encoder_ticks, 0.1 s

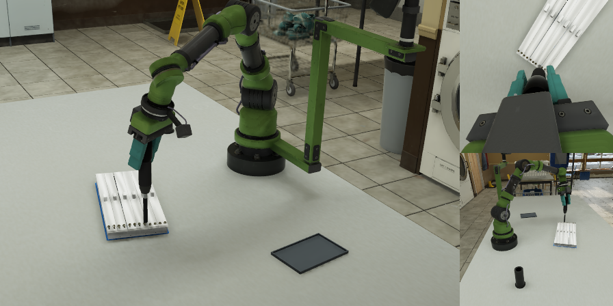R joints -43 33 -14 75 -36 87 69, 445 218 950, 16 -27 -95, -86 -50 -1, 37. Camera 950 1445 1538, -47 -79 -40, -87 50 3
1558,2423,1887,2901,1634,3035,2832,37

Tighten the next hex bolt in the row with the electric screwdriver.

1558,2427,1887,2897,1632,3041,2828,0
